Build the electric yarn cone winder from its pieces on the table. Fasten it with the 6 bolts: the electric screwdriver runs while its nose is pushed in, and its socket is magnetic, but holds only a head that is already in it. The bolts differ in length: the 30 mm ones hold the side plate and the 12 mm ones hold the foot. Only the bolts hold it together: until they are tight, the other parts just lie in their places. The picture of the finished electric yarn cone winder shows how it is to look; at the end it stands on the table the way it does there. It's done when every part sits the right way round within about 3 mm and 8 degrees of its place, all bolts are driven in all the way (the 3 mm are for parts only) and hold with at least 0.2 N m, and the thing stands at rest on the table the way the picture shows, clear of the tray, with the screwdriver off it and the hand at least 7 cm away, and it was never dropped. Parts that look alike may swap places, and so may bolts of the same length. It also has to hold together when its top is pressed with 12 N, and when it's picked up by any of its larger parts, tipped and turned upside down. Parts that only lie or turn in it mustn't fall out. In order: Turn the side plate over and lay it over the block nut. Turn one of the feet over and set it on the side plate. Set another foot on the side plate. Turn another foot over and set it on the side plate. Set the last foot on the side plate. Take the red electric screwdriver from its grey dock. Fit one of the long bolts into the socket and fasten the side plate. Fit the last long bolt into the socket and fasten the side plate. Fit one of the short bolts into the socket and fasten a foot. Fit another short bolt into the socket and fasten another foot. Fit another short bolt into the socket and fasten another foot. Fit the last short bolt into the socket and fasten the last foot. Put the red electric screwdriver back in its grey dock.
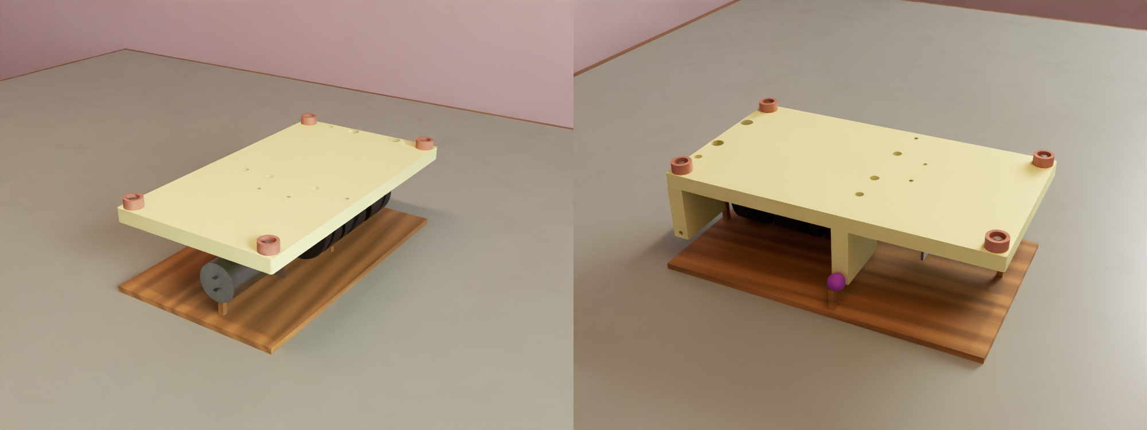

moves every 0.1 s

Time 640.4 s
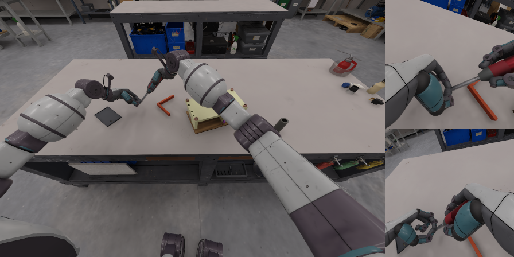C554 R439615409433567469491534594022t519535653i533577655m509577654e554596317 L420636400571570495527466410000t524449633i528434636m509445582e348595270 E508554

hold
hold
hold
Lt501497498m500500501
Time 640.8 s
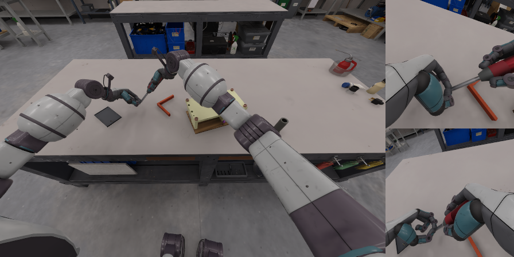C554 R439615409433567469491534594022t519535653i533577655m509577654e554596317 L420636400571570495527466410000t524449633i528434636m509445582e348595270 E508554

hold
Lm500500502
Li500504498
hold
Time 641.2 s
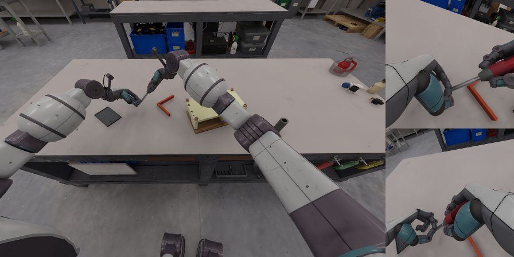C554 R439615409433567469491534594022t519535653i533577655m509577654e554596317 L420636400571570495527466410000t524450633i528434636m509445584e348595270 E508554

L502498500m500500501
Li501504497
Lt501495498i501506497m500500499
hold
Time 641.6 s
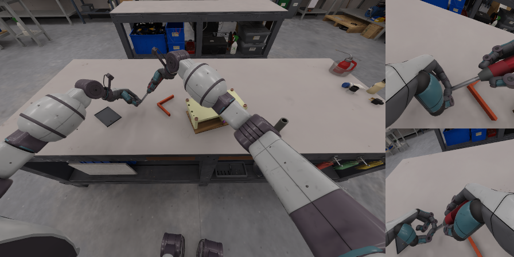C554 R439615409433567469491534594022t519535653i533577655m509577654e554596317 L420636400571570495527466410000t524449633i527434636m509445584e348595270 E508554

Lt502494497i502507496m500500498
Lm500500498
Ri498487496 Li501507496m500499497
Rt505527492 Li500506496
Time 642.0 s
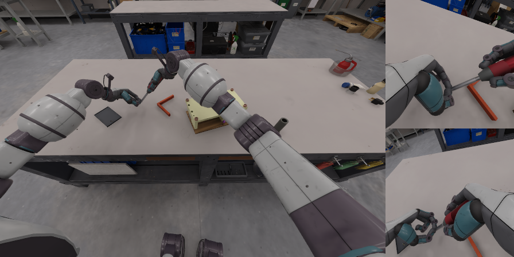C554 R439615409433567469491534594022t519535653i533577655m509577654e554595317 L420636400571570495527466410000t524449633i528434636m509445581e348595270 E508554

Lt501496497i500505497m500500499
Lt501496498m500501502
Lm500501503
Li501505498m500500503
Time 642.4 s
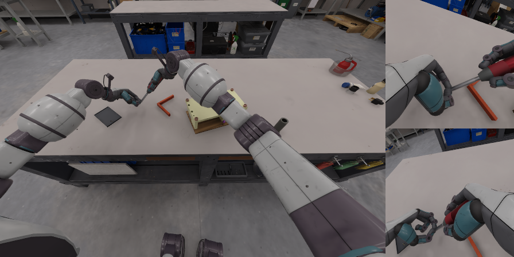C554 R439615409433567469491534594022t519535653i533577655m509577654e554595317 L420636400571570495527466410000t523449633i528434636m509445582e348595270 E508554

Lt502496498m500500502
Lm500500502
hold
Li501505497
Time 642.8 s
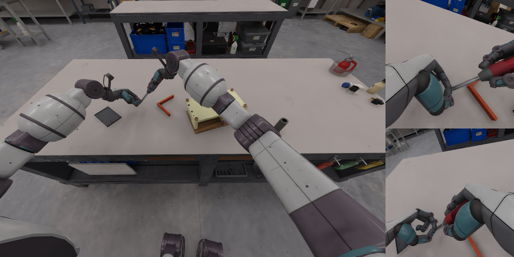C554 R439615409433567469491534594022t519535653i533577655m509577654e554595317 L420636400571570495527466410000t524449634i527434636m509445584e348595270 E508554

Lt501497498i501504497
L502499500t500499499i500502499
Lt500501500i500499500
hold
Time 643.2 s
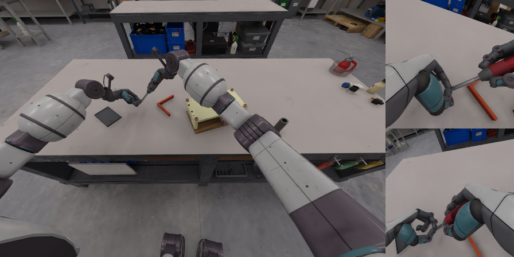C554 R439615409433567469491534594022t519535653i533577655m509577654e554595317 L420636400571570495527466410000t523449633i527433637m509445585e348595270 E508554

Lt501501500i500499500
Lt502502501i500499500
Rt506527491 Lt503504501i500497500
Lt503508500i499493499m500500502
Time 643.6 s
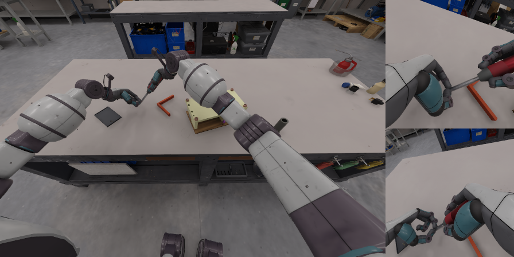C554 R439616409433567469491534593022t519535653i533577655m509577654e554596317 L420636400571570495527466410000t521451633i527431637m509445585e348595270 E508554

Lt504511500i499492499m500500505
Rt505527491 Lt503510500i499495499m500500506
Lt501503500m499500505
Lt499499500m499500503
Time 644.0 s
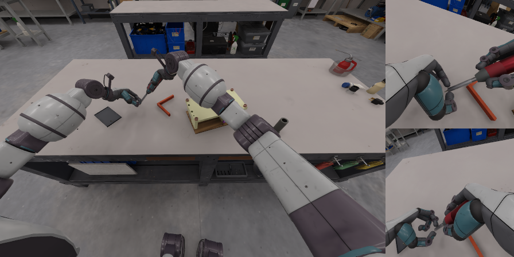C554 R438616409433567469491534594022t520536653i533578655m509577654e553596317 L420635400571570495527466410007t525462634i526424636m509446591e348595271 E508554

Lt499497500i500501500
Lm500500501
L499499500
L495495500m500500501
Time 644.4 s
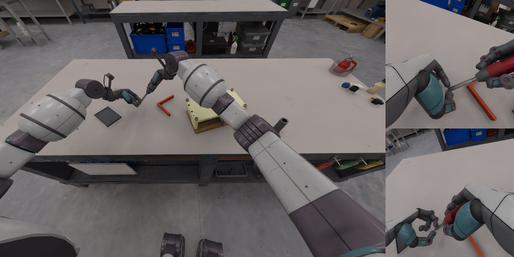C554 R438616409433567469491534594022t520536653i533578655m509577654e553596316 L420635400571570495527466410003t524459634i526425636m508446592e348595271 E508554

R501498500t504526491 L490490500
R504496501 L482483499500501500500
R509492502 L474480497502503501500
R521488500502496500500 L468485490506508505500
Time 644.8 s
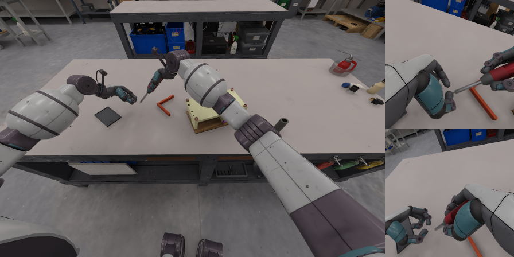C554 R440615409433567469491534594022t520536653i533578655m509577654e554595317 L414630400570571494526467409003t524459634i526425636m508446593e345591269 E508554

R532484497504491499500e526493501 L466495481511515508500
R542481493505487498500 L468502476514519510500
R548479490506484498500 L469504476514520511500
R551480488507483498500 L470507477513520512500
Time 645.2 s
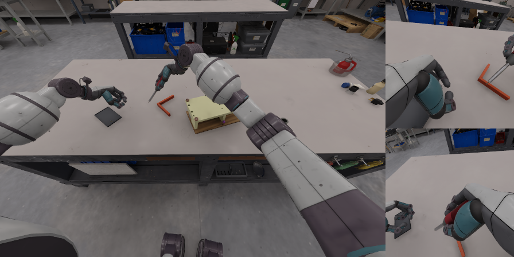C554 R455609406439571464478528593022t520535653i533578655m509577654e567594316 L400630392559581493507486401003t524459634i526425636m508446593e337582259 E508554

R552479489507482498500 L470508478512520512500
R550478489507482498500 L471509480510520514500e489480484
R549479488506482498500 L472509482509520515500
R549483488506483497500e532489496 L473508486508520517500
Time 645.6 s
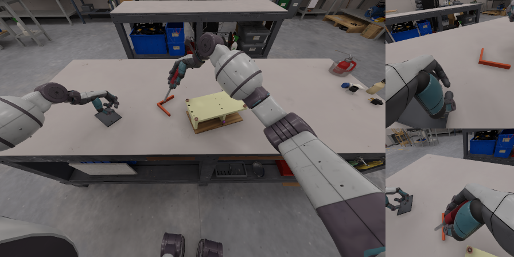C554 R476601401451577459457520588022t520535653i533578655m509577654e580591314 L387634384540592493481501402003t524459634i526425636m508446593e332575252 E508554

R549486490507485497500 L474509488507519517500
R551485492507486496500t503526492 L476508490507518518500
R552483491507487496500 L480511490506517517500
R553484490507489495500 L487513493504512511500
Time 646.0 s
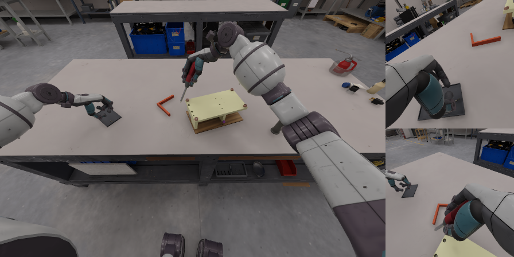C554 R496595397463583459441513580022t520535653i533578655m509577654e593587311 L376638379515599496456503410003t524459634i526425636m508446593e330569250 E508554

R553487490508491495500e535488488 L494514496501505505500
R553488491508493494500 L498509499
R554489491508495493500
R554491489508496492500
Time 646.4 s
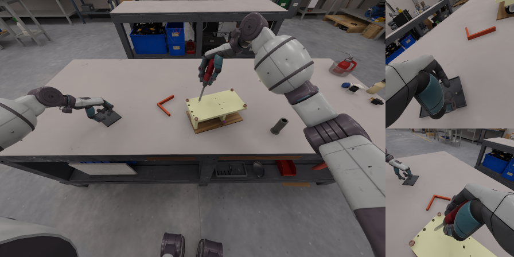C554 R518592393473590466435509575022t520535653i533578655m509577654e607583305 L374642378510599496452502412003t524459634i526425636m508446593e330570250 E508554

R554491488509498492500 L501500499
R554492487509500492500
R553494487509502492500
R553494488510502491500e538491470
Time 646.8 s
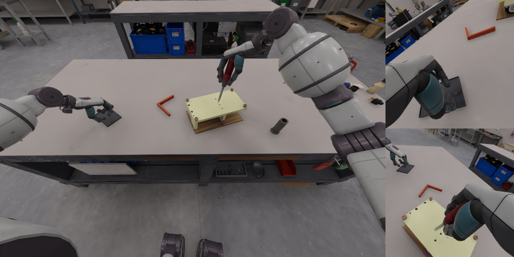C554 R540589389484596478435507576022t520535653i533578655m509577654e622581295 L374642378510599496452502412003t524459634i526425636m508446593e330570250 E508554

R553493491510503491500
R553493491510503491500
R550496490510503492500
R543502490508503493500
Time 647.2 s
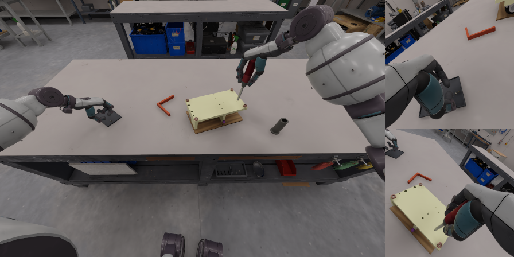C554 R562588386495600493439503580022t520535653i533578655m509577654e636578282 L374642378510599496452502412003t524459634i526425636m508446593e330570250 E508554

R533507493506502494500
R519511496503501496500
R507513499
R500509500500500500500
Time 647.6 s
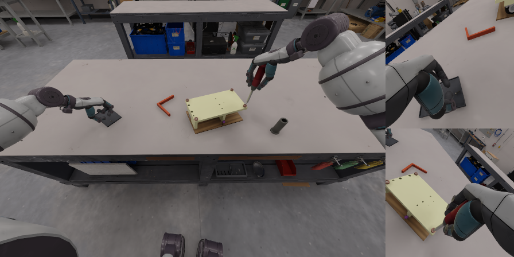C554 R571592384501600499441501581022t520535653i533578655m509577654e641579275 L374642378510599496452502412003t524459634i526425636m508446593e330570250 E508554

hold
hold
hold
hold
